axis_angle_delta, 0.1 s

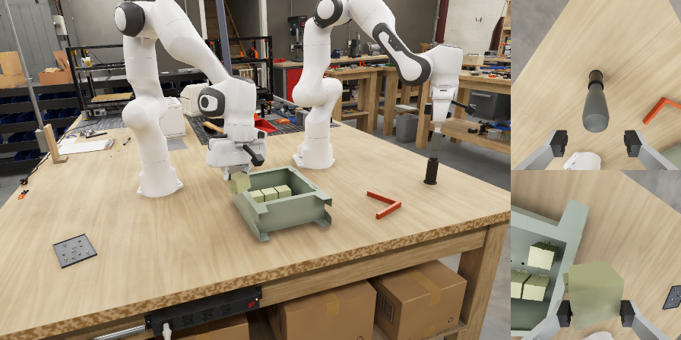R 489 -128 193, 8 -16 -98, 38 -91 18, 51. L 431 666 230, 0 0 -100, 70 -71 0, 62. Camera 1413 -333 582, -89 26 -37, 30 95 -5

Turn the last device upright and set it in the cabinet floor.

right position: -1.1 4.8 0.2; rotation: -0.06 -0.04 1.00 12.1; gripper: 4.6
left position: 0.0 0.0 0.0
